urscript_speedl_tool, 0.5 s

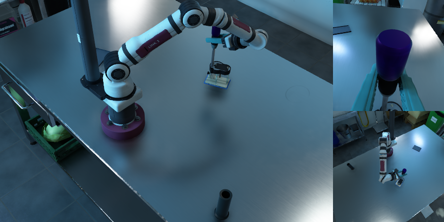R 191 884 1237, -56 47 68, 77 0 63, 29. Camera 1102, 1 73 69, 100 -1 0

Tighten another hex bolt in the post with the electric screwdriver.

speedl(in_tool([-0.004, 0.000, 0.002, 0.00, 0.00, 0.00]), a=5)
rq_move(255)
